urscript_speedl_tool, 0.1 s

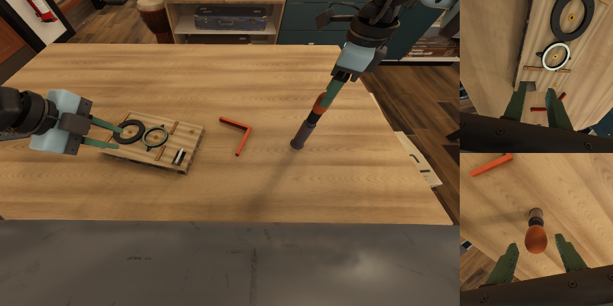R 246 267 331, 0 100 0, 52 0 86, 58. L -281 316 233, 31 90 31, 16 -38 91, 30. Base. Camera 490, 0 86 51, 100 0 0

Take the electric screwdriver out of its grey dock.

speedl(in_tool([0.005, -0.003, 0.118, 0.00, 0.00, 0.00]), a=5) # right
rq_move(121) # right
speedl(in_tool([0.000, 0.000, 0.000, 0.00, 0.00, 0.00]), a=5) # left
rq_move(185) # left
set_base([0.000, 0.000, 0.00])
